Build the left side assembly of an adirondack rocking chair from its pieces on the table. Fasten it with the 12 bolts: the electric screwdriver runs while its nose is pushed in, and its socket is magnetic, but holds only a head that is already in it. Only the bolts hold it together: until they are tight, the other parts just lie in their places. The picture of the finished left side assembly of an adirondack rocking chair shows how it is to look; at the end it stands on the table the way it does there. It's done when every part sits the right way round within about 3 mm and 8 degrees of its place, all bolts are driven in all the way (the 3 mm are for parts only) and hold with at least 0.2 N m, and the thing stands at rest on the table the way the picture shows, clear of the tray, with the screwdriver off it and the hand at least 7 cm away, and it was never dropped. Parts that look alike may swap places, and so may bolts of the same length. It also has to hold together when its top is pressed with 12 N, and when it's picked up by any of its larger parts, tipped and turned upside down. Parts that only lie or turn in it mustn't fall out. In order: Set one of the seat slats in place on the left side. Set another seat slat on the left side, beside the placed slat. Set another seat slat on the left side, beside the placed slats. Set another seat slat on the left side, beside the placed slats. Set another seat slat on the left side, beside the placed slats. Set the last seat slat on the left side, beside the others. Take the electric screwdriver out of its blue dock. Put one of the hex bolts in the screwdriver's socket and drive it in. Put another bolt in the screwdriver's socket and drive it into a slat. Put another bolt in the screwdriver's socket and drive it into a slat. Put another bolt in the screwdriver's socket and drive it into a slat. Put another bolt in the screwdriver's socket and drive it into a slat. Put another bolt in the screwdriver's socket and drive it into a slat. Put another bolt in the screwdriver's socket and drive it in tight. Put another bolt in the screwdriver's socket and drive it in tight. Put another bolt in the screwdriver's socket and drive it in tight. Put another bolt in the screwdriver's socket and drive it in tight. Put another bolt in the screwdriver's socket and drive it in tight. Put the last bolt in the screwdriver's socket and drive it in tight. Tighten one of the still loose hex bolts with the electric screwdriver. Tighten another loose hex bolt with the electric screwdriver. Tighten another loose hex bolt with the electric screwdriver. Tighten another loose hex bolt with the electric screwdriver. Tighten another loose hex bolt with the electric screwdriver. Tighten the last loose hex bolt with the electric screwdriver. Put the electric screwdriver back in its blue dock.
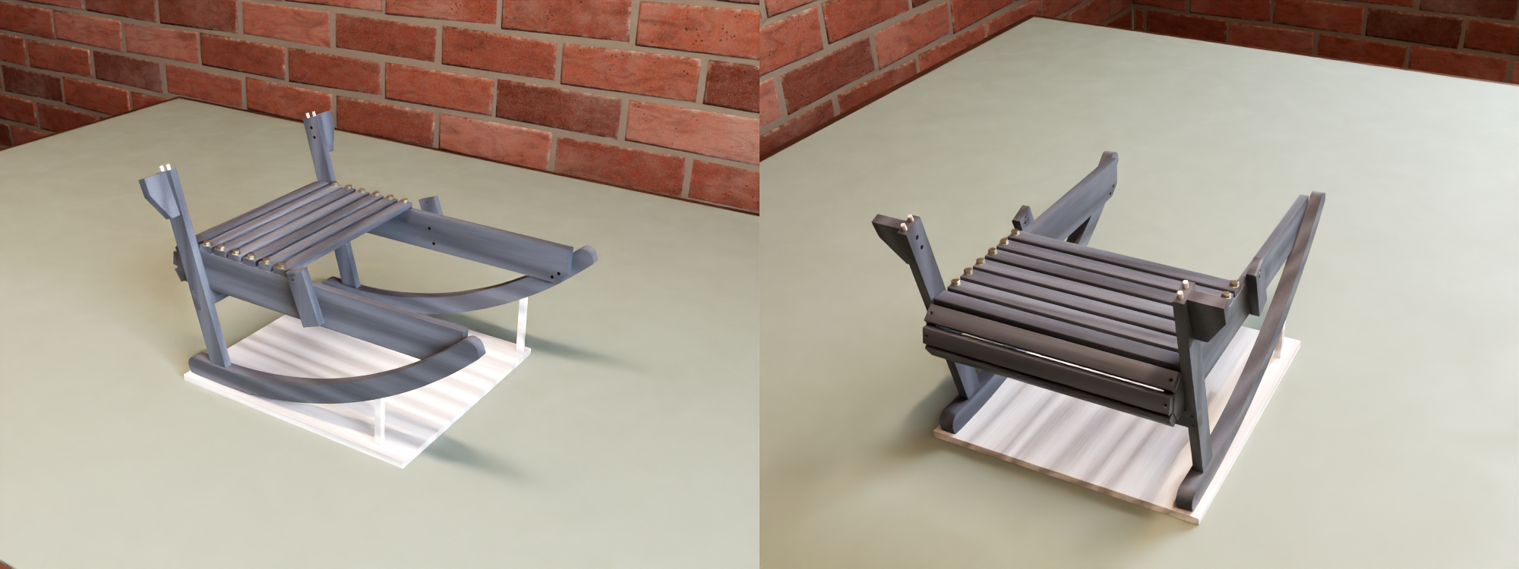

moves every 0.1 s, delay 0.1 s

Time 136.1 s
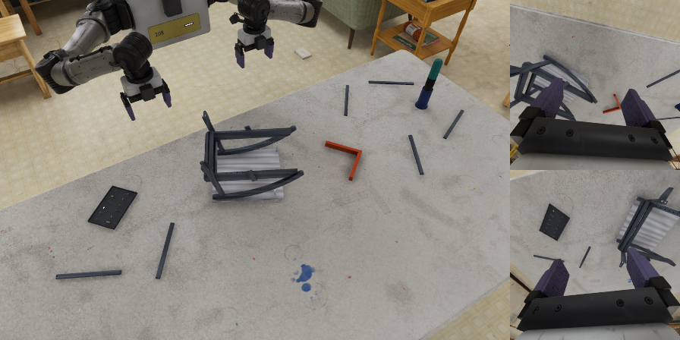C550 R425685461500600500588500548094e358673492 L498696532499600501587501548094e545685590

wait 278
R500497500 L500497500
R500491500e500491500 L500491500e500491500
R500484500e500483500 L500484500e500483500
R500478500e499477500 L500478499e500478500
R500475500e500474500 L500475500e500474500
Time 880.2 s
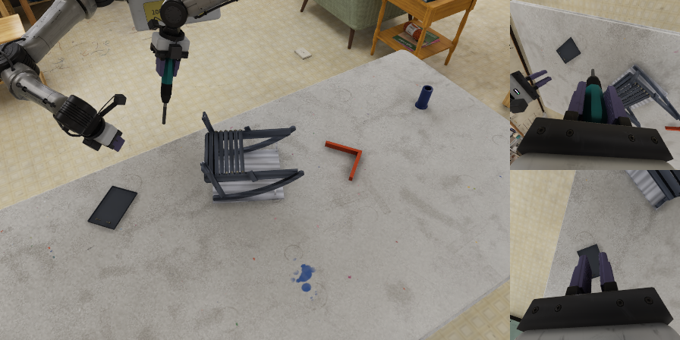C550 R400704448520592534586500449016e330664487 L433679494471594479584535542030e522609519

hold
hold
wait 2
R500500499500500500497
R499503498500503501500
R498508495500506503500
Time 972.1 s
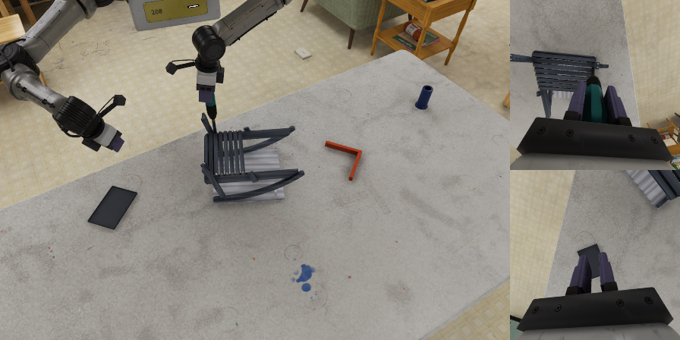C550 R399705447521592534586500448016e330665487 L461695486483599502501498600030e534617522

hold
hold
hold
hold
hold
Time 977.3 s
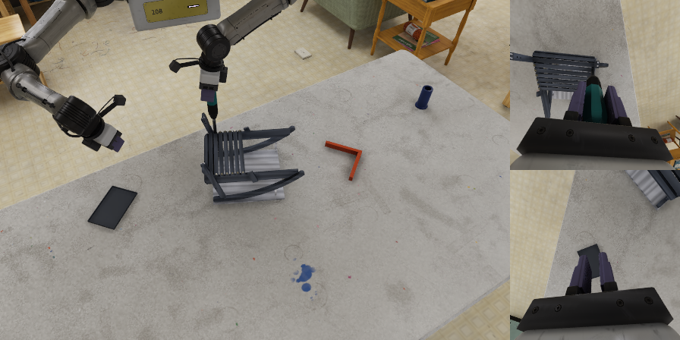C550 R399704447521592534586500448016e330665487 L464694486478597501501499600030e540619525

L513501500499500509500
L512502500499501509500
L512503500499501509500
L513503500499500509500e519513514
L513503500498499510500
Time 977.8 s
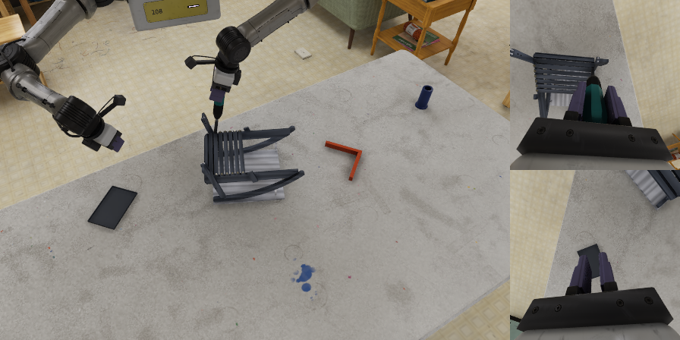C550 R399705447521592534586500448016e330665487 L470695486461592501502500600030e552627533

L513504501498499510500
L513504501498500510500
L513504500499500509500
L512504500499500509500
L511504501498500508500
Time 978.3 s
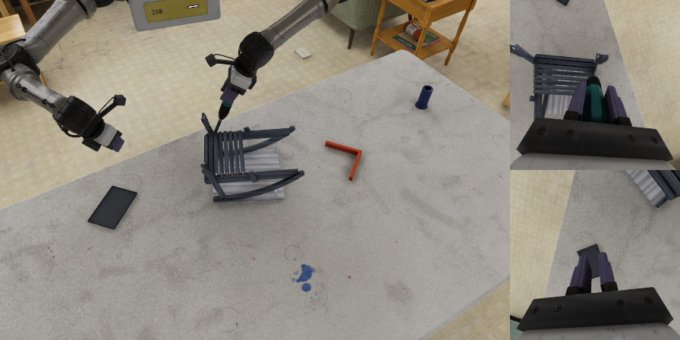C550 R399704447521592534586500448016e330665487 L478696487444583500501501600030e562637542

L510504501499499507500
L508503500499499506500
L506501499499500505500
L505498499
L504495500500500501500
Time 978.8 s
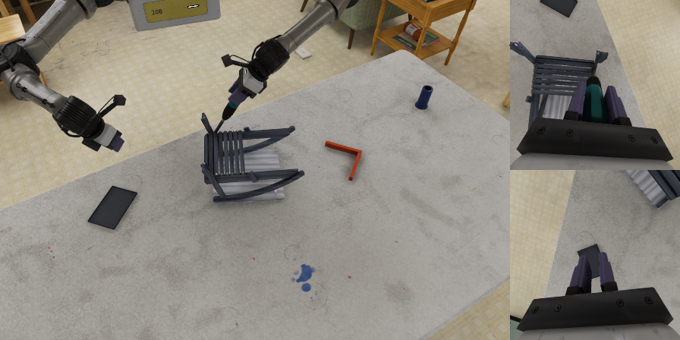C550 R399705448521592534586500448016e330665487 L482698487435576498501503600030e566642547

L502492501500500500500
L501490500500500497500
L495486499500500492500
L488482499501500487500e484468483
L480481498502501482500
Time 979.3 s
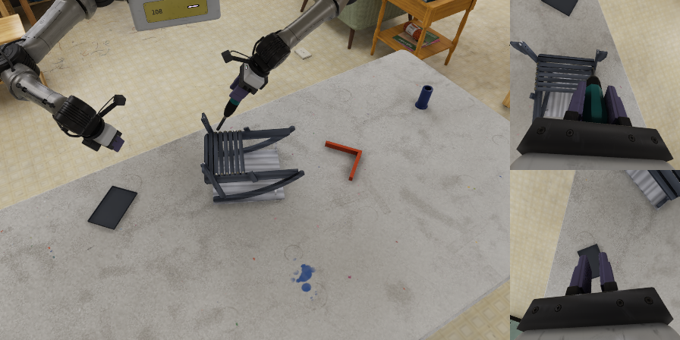C550 R399705448521592534586500448016e330665487 L482693487441581499501503600030e563634544

L474484498502501477500
L473488498501500477500
L476491498500500481500
L482495498501500487500e466476481
L487497498501500491500
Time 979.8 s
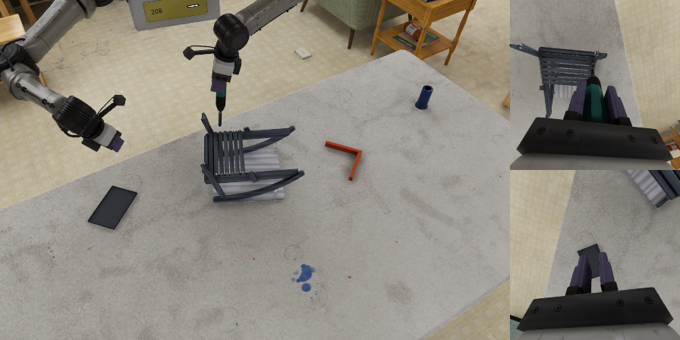C550 R399705447521592534586500448016e330665487 L470686486473596501502500600030e546617531

L493498499500500495500
hold
hold
L500499500500500500500
hold
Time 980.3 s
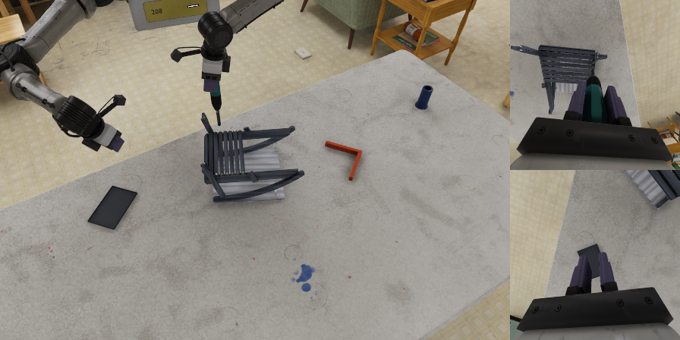C550 R399705448521592534586500448016e330665487 L466686486482598501502499600030e539613527

hold
hold
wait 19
L501500500
L501502500
L500505500
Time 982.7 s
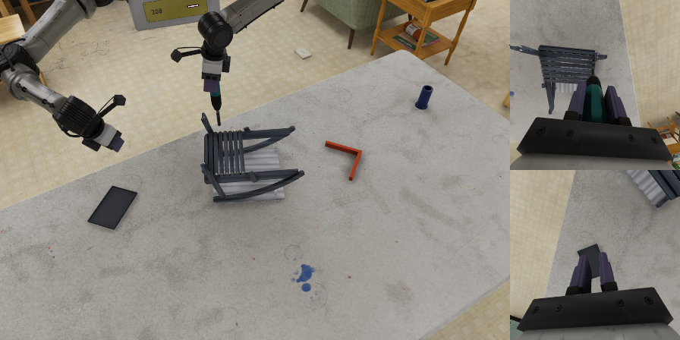C550 R399705447521592534586500448016e330665487 L466686486482598501502499600030e539613527

L500509500
L500511500
L500511500
L500509500
L500507500
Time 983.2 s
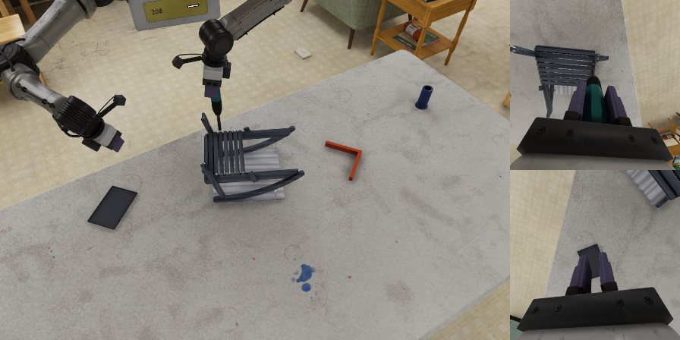C550 R399705447521592534586500448016e330665487 L466692486482598501502499600030e539616525

L500504500
L500502500
hold
L500500499
hold
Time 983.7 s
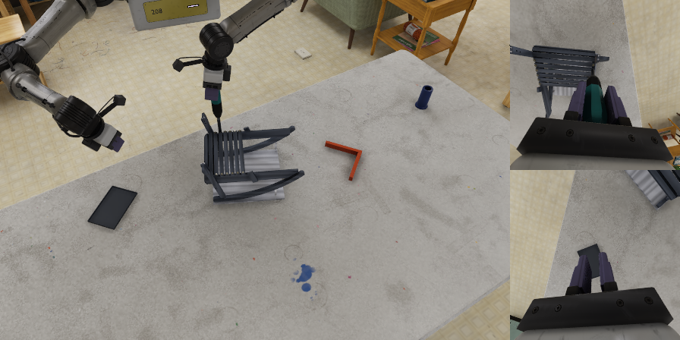C550 R399705447521592534586500448016e330665487 L466694486482598502502499600030e539617525

hold
hold
L501501501
hold
hold
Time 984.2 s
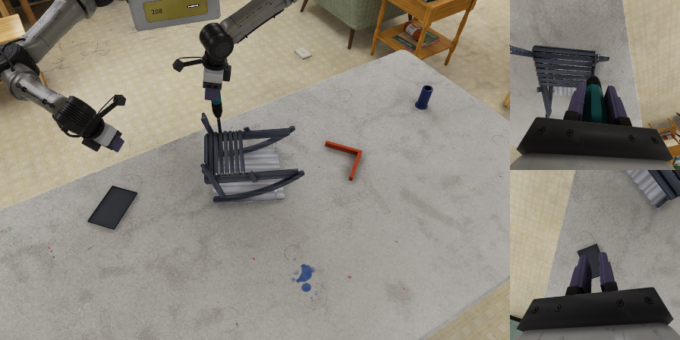C550 R399704447521592534586500448016e330665487 L466694486482598501502499600030e539617525

L500501500
hold
L500502500
hold
hold
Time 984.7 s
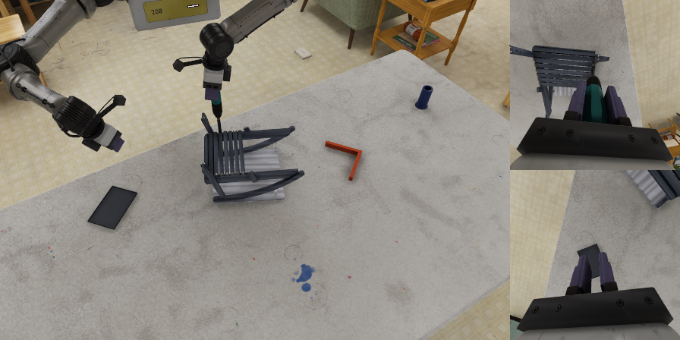C550 R399705447521592534586500448016e330665487 L466694486482598502502499600030e539617525

hold
hold
hold
hold
hold
